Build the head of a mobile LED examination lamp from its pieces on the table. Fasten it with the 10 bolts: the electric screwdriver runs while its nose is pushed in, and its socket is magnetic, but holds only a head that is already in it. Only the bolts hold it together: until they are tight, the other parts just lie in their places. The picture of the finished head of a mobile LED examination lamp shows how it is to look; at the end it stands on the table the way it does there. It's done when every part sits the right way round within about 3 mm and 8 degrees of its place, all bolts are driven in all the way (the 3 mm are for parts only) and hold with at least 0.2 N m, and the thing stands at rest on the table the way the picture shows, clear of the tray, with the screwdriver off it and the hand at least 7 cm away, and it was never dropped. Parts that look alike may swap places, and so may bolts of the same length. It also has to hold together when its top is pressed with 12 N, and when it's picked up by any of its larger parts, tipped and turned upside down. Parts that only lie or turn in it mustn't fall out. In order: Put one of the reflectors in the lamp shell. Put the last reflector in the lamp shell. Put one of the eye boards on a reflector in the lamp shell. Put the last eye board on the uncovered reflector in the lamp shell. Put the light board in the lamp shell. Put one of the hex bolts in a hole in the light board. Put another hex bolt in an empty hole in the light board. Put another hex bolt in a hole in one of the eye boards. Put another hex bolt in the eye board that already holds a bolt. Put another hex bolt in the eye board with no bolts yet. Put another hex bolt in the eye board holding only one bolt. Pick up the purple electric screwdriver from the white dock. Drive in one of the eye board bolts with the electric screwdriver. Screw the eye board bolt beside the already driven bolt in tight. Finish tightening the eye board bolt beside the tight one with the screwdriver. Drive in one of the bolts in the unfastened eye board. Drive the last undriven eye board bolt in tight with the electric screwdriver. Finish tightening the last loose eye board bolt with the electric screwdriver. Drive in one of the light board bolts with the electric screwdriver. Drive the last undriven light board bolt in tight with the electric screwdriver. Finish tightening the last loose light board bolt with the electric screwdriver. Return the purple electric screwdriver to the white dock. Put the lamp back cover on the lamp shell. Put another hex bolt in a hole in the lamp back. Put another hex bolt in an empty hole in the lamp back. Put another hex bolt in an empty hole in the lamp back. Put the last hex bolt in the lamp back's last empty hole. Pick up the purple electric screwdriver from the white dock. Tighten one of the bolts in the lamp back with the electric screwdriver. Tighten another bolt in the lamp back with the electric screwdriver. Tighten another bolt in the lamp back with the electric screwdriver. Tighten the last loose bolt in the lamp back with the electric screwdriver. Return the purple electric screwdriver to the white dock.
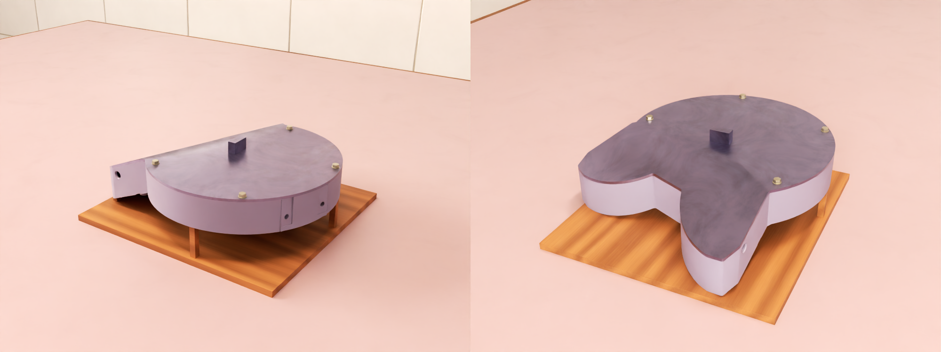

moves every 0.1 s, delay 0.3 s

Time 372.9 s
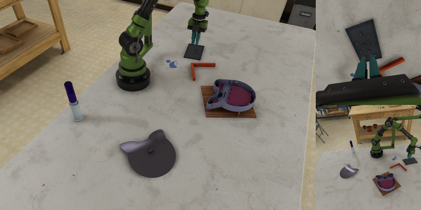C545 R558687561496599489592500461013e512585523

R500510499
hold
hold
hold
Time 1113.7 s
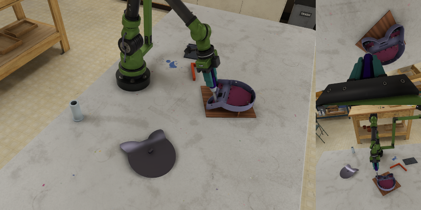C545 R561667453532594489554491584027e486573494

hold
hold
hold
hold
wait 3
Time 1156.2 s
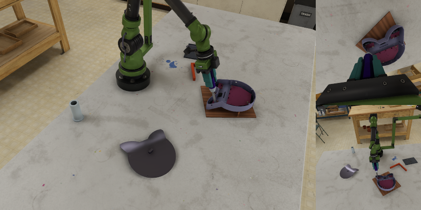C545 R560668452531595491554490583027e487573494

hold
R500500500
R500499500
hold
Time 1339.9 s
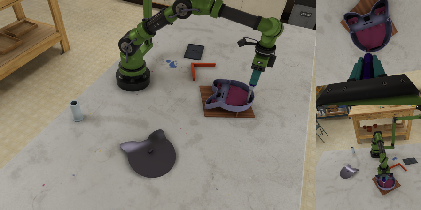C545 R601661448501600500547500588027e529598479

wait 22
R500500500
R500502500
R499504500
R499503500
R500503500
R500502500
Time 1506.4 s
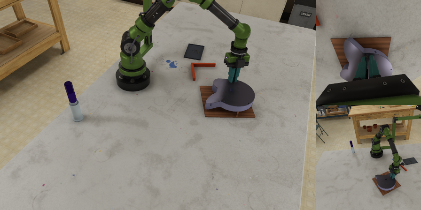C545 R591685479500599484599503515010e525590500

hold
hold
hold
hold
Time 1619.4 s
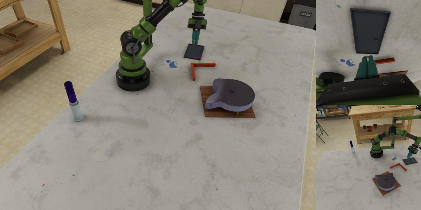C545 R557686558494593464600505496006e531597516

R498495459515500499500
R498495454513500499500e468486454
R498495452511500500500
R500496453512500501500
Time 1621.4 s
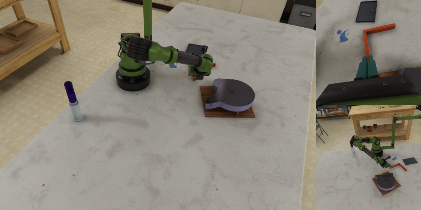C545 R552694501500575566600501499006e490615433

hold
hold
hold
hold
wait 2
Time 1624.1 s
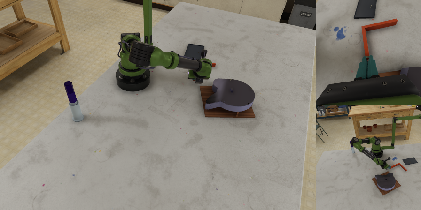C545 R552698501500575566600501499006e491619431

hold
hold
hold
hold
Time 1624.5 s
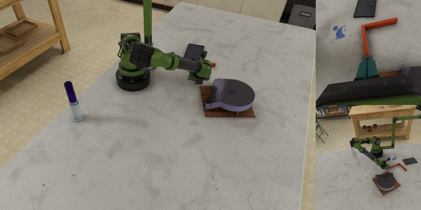C545 R552699500500575566600501499006e491619431

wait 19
R500502500
R500502500500500500509
hold
hold
R500501500
hold
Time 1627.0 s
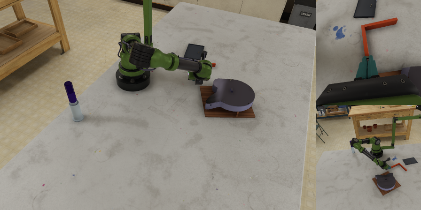C545 R552699500500575566600501499006e491620431

hold
R500500500499500500500
R500499500495500500500
R500499500491500500500
R500499499487500499500
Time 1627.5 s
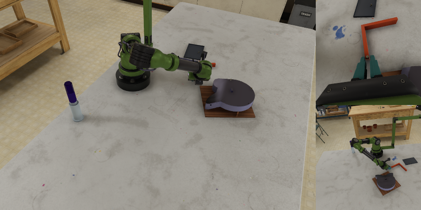C545 R552699500500575566600501499015e491620431

R500498499485500499500
R500498499484500500500
R501499499484500500500
R500499499484500500500
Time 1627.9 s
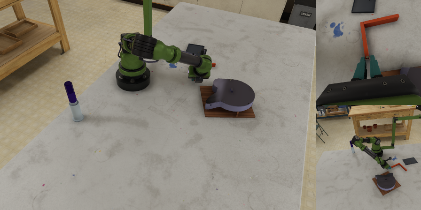C545 R552699500500583556600500499015e494612436

R500499499483500500500
R500499500483500500500
R500498500483500500500e511479534
R499498499484500500500
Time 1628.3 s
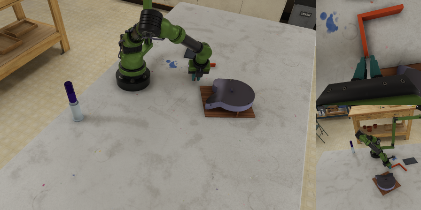C545 R553698500500594535600500499015e499597448

R499498499484500500500
R500498499485500500500
R500498499487500500500
R500499499489500500500
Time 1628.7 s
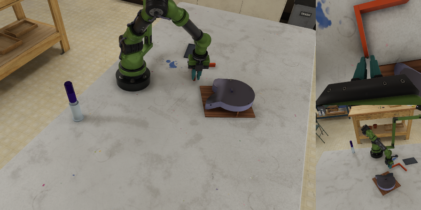C545 R552698499500600510600500499015e504588464

R500499500491500500500
R501499500494500500500
hold
R500500500
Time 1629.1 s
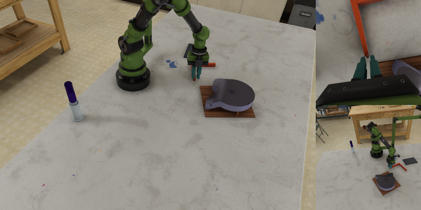C545 R552697499500599489600500499015e507584475

hold
hold
hold
hold
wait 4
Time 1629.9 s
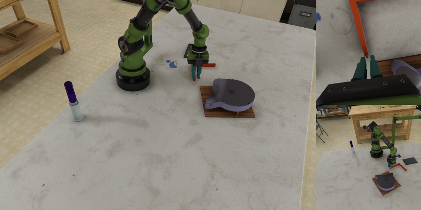C545 R553697499500599484600500499015e509584477

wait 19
R499500500
hold
hold
R500500500500500500492
hold
hold
hold
R500500500500500500497
hold
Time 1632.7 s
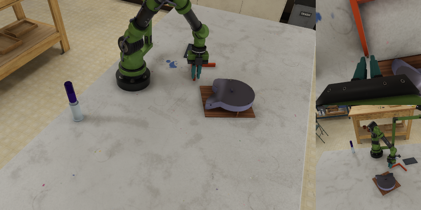C545 R552697499500599484600500499015e509584477

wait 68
R500499500
R500492500
R500483500
R501474498
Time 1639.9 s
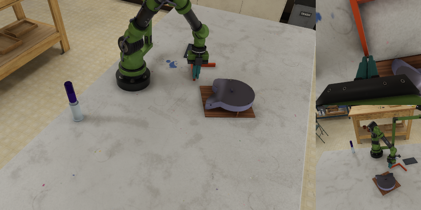C545 R552697499500599484600500499006e509584477

R505468493e477490504
R515471483500499500500
R524477472501497500500
R530484465501497500500
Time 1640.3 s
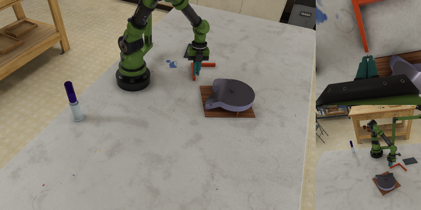C545 R552690499500599484600500499006e503580480

R532490462500497500500
R533493461499497500500e515514479
R532493461499497500500
R532492461500497500500
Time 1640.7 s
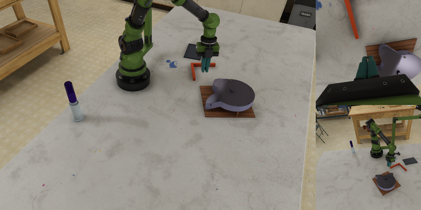C545 R562679488501599485600500502006e499580476

R534490462500497500500
R534490463499497500500
R533490463499497499500e519519486
R532491462500497499500
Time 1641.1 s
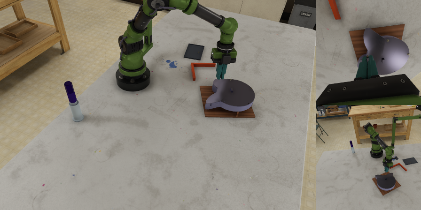C545 R576676471501599485600500507006e506586468

R531494462500497500500
R529500466499497500500
R524507472499498499500
R516516481
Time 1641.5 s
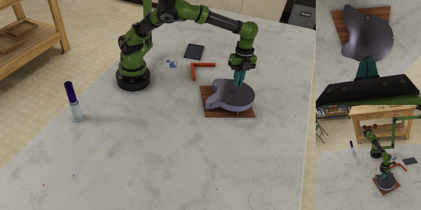C545 R590671454502599485599500511006e514595462

R509523490
R504522496
R501518499
R500510500
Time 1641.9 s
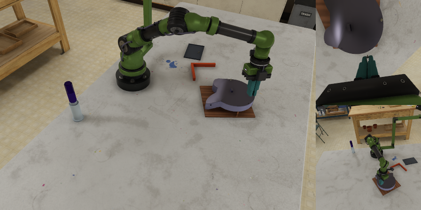C545 R600674441502599485599500514006e523605460

hold
hold
hold
hold
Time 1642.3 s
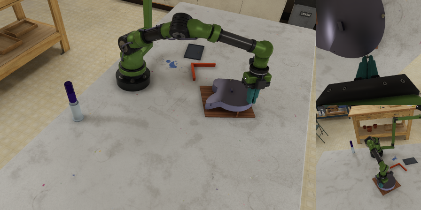C545 R601682440502599485599500514006e525608458

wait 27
R500501500
R500503500500499500500
R501506501500499501500
R501506501
R501504501e501504497
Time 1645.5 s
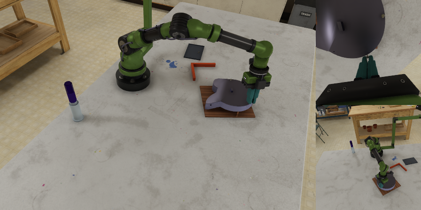C545 R601682440503599485599500514006e525608458

hold
hold
hold
hold
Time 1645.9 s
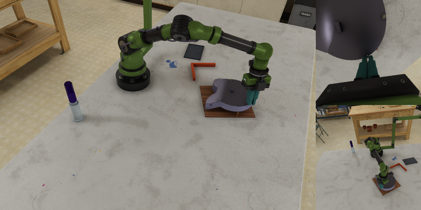C545 R602684441502599485599501515006e526609458

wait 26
R500501500
R500502500
R500503500
R500503500
hold
hold
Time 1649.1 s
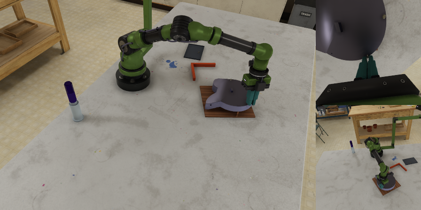C545 R602685441502599485599501515006e526610457

hold
hold
hold
hold
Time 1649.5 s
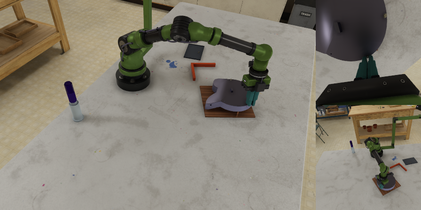C545 R602685441502599485599501515006e526610457

hold
hold
hold
hold
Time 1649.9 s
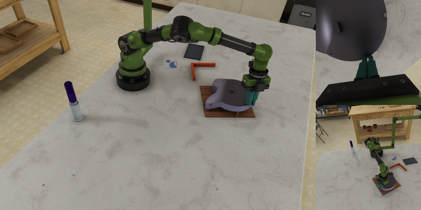C545 R602685441502599484599501515006e526610457

hold
hold
hold
hold
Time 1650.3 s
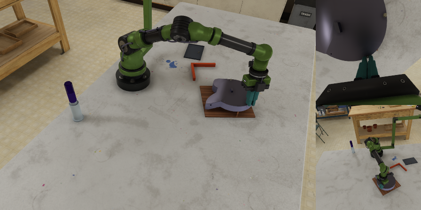C545 R602685441502599484599501515006e526610457

hold
hold
hold
hold
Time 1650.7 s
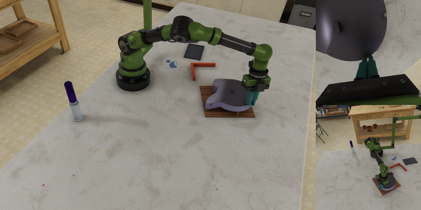C545 R602685441502599484599501515006e526610457

hold
hold
hold
hold
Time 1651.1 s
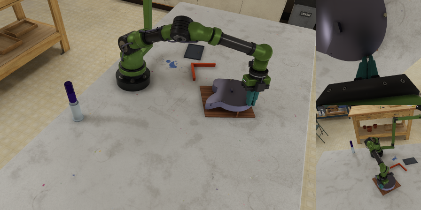C545 R602685441502599484599501515006e526610457

hold
hold
hold
hold
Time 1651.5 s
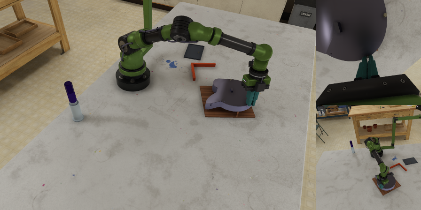C545 R602685441502599484599501515006e526610457

hold
hold
hold
hold
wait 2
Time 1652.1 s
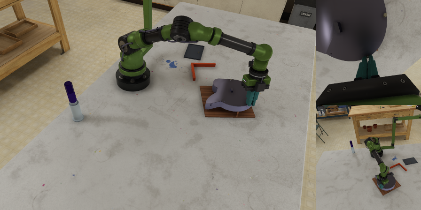C545 R602685441502599485599501515006e526610457

hold
R501500500
R501499500
R501500500
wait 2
R500500500500500500504
hold
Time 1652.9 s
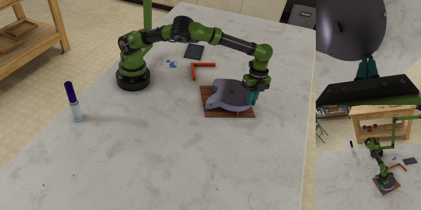C545 R602685441502599485599501515006e526610457

hold
hold
hold
hold
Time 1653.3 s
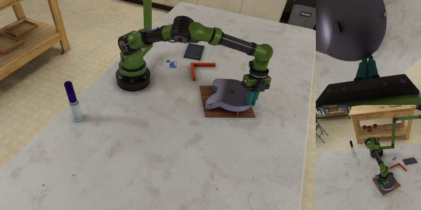C545 R602685441501599485599501515006e526610457

hold
hold
hold
hold
